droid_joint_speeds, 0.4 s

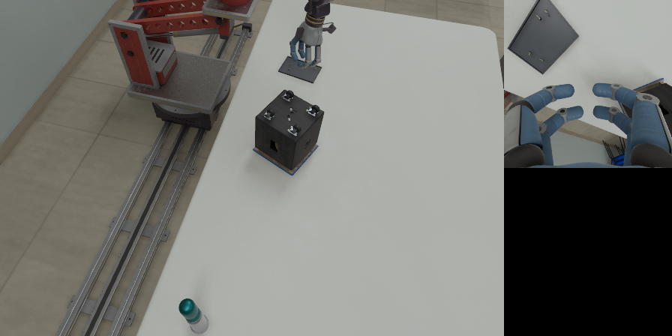R joints 44 31 103 -15 46 18, 672 -417 137, -11 -15 -98, 64 -77 5, 24, tips 18 -25 131, 18 14 131, -18 15 131, -18 -15 131. Torso joints 355. Base. Camera 775 -1416 1001, -15 52 -84, 96 27 0

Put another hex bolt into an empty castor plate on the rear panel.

[-0.06, 0.00, 0.21, -0.15, -0.22, 1.38, 0.93, 0.000, 0.024, 0.000, 0.000, 0.000, 0.000, 0.000, -0.005, 0.000, 0.000, 0.005, 0.000, 0.000, 0.000, 0.000, 0.000]
